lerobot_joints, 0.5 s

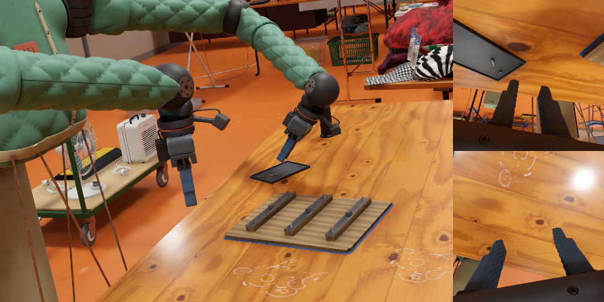R joints 95 54 -112 127 -99 74 43, 600 -211 202, 0 0 -100, 50 -87 1, 60. L joints 69 59 -95 103 103 -92 43, 592 351 83, -58 -9 -81, 3 -100 8, 26. Torso joints 752. Camera 1190 -1274 635, -41 87 -29, 91 38 -15
{"right_j1.pos": 94.9, "right_j2.pos": 53.9, "right_j3.pos": -111.7, "right_j4.pos": 126.6, "right_j5.pos": -99.1, "right_j6.pos": 74.1, "right_j7.pos": 43.4, "right_grip.pos": 54, "left_j1.pos": 69.5, "left_j2.pos": 59.0, "left_j3.pos": -94.6, "left_j4.pos": 102.8, "left_j5.pos": 103.1, "left_j6.pos": -92.5, "left_j7.pos": 43.1, "left_grip.pos": 24, "t1.pos": 751.6}

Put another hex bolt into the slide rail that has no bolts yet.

{"right_j1.pos": 94.7, "right_j2.pos": 53.8, "right_j3.pos": -111.7, "right_j4.pos": 126.5, "right_j5.pos": -99.2, "right_j6.pos": 74.0, "right_j7.pos": 43.4, "right_grip.pos": 54, "left_j1.pos": 67.6, "left_j2.pos": 58.5, "left_j3.pos": -97.9, "left_j4.pos": 96.0, "left_j5.pos": 112.8, "left_j6.pos": -105.1, "left_j7.pos": 42.1, "left_grip.pos": 24, "t1.pos": 753.5}
